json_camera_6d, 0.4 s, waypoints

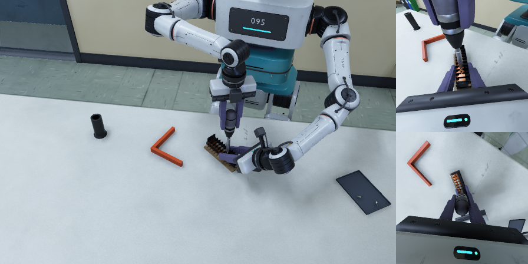R 101 -25 1159, 0 72 69, 98 -13 13, 35. L 102 73 1252, -52 -4 85, 77 -45 45, 38. Base. Camera 961, 0 -71 -70
{"right": {"position": [0.101, -0.025, 1.159], "rotation": [-0.183, -0.681, 0.709, 0.983, -0.127, 0.131], "gripper": 0.035}, "left": {"position": [0.102, 0.073, 1.252], "rotation": [-0.370, -0.891, -0.263, 0.770, -0.452, 0.450], "gripper": 0.038}, "base": [0.000, 0.000, 0.000]}

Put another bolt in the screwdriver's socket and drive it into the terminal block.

{"right": {"position": [0.099, -0.023, 1.159], "rotation": [-0.181, -0.691, 0.700, 0.984, -0.124, 0.132], "gripper": 0.026}, "left": {"position": [0.102, 0.073, 1.252], "rotation": [-0.369, -0.892, -0.262, 0.770, -0.451, 0.451], "gripper": 0.028}, "base": [0.000, 0.000, 0.000]}
